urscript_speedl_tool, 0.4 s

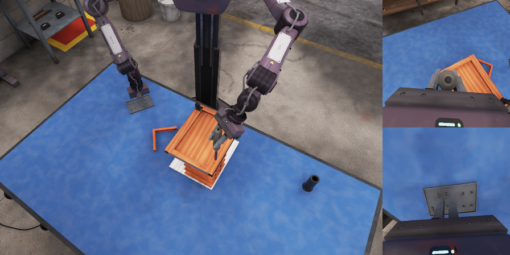R -330 1148 974, 0 100 0, -93 1 -37, 9. L 55 825 498, -52 81 -26, -44 0 90, 29. Base. Camera 1186, -3 83 56, 100 4 0

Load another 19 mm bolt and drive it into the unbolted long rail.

speedl(in_tool([0.000, 0.000, 0.000, 0.00, 0.00, 0.00]), a=5) # right
rq_move(233) # right
speedl(in_tool([-0.009, 0.000, 0.014, 0.00, 0.00, 0.00]), a=5) # left
rq_move(255) # left
set_base([0.000, 0.000, 0.000])
